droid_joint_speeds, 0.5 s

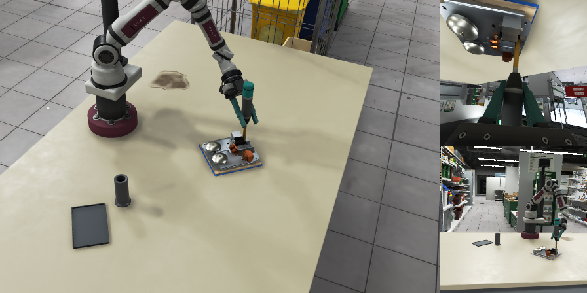R joints -30 40 111 -104 59 132, 479 59 889, 63 -53 -57, 67 74 5, 33. Camera 786 -1160 1820, -24 73 -64, 93 36 7

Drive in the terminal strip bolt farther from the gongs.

[0.00, 0.00, 0.00, 0.00, 0.00, 0.00, 1.00]
